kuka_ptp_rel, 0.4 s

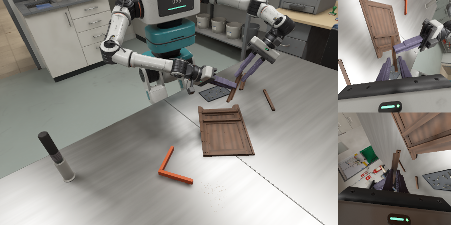R joints 70 35 -89 87 -66 21 86, 580 34 137, 34 83 -44, -74 -6 -67, 11. L joints 79 27 -75 56 -66 84 -6, 568 87 163, -15 -61 -78, -48 -65 59, 28. Torso joints 340. Base. Camera 1229 -548 703, -71 29 -64, 44 89 -8

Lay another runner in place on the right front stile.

R: PTP_REL {A1 0.09, A2 -0.03, A3 -0.11, A4 0.04, A5 -0.09, A6 -0.06, A7 0.15}
R: GRIP(0.0)
L: PTP_REL {A1 1.87, A2 3.85, A3 1.10, A4 1.01, A5 1.14, A6 3.75, A7 -0.78}
